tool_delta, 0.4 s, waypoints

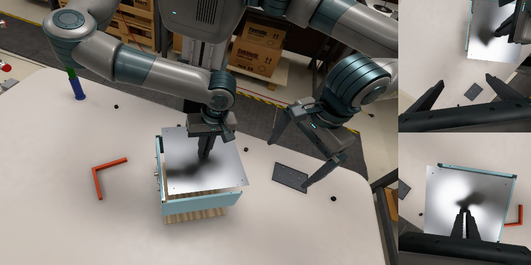R 89 582 388, -1 100 1, -98 -1 -19, 8. L 295 459 301, 0 100 0, -44 0 90, 128. Base. Camera 805, 10 77 63, 99 -13 0

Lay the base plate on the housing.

R501499502500500500492 L500500500500500500500 B500500500
